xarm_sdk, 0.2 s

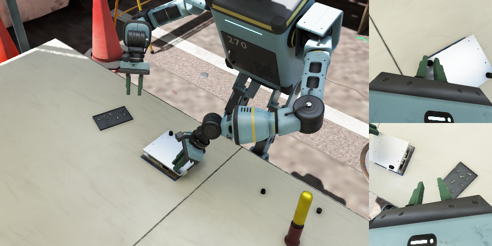R 508 -257 145, 46 33 -82, 57 -82 0, 35. L 630 84 66, 44 -37 -82, -65 -76 0, 16. Base. Camera 1340 746 1136, -56 -49 -67, -66 75 0
right.set_servo_cartesian([507.8, -257.0, 145.2, -179.7, -34.6, 34.8])
right.set_gripper_position(267)
left.set_servo_cartesian([629.6, 84.1, 66.1, -179.8, -35.0, -40.3])
left.set_gripper_position(124)
base.move(0.0, 0.0, 0.0)

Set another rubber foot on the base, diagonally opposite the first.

right.set_servo_cartesian([508.0, -257.2, 144.9, -179.7, -34.5, 34.8])
left.set_servo_cartesian([629.6, 84.1, 60.6, -179.8, -35.0, -40.3])
left.set_gripper_position(84)
